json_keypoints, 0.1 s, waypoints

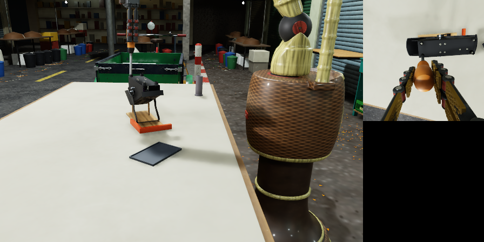R 709 1 339, 3 4 -100, -41 91 3, 36. Base. Camera 455 1289 400, 3 -95 -31, -100 -3 1
{"arm": {"points": [705.8, -4.3, 459.2, 720.8, -24.4, 338.5, 698.0, 26.3, 340.1]}, "base": [0.0, 0.0, 0.000]}

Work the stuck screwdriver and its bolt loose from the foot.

{"arm": {"points": [708.2, -3.4, 458.7, 717.4, -17.1, 338.1, 700.9, 19.8, 339.5]}, "base": [-0.1, 0.0, 0.000]}
